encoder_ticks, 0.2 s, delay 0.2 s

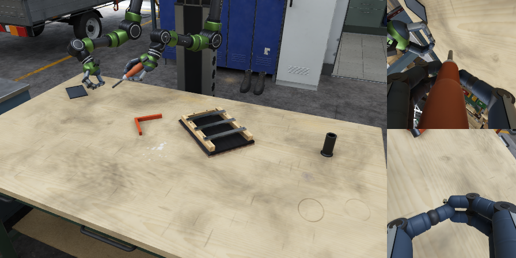R joints 20 17 76 38 -107 -15, 618 -247 99, 60 52 -60, 80 -39 46, 0, tips 0 -5 128, 12 4 129, -12 4 130. L joints -24 5 104 -8 -73 -69, 573 -63 181, 39 -73 -56, 44 68 -59, 19, tips 0 16 144, 12 -22 146, -12 -18 146. Torso joints 658. Base. Camera 1759 776 764, -78 -33 -53, -39 92 0
2279,2238,2909,2483,827,1881,0,0,-5,128,12,4,129,-12,4,130,1772,2107,3234,1961,1214,1262,19,0,16,144,12,-22,146,-12,-18,146,658,0,0,2048

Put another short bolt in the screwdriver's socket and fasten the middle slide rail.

2265,2224,2853,2666,864,2013,0,0,-1,126,12,2,128,-12,1,129,1766,2114,3213,1958,1228,1269,4,0,-4,135,12,-3,140,-12,-3,140,658,0,0,2048
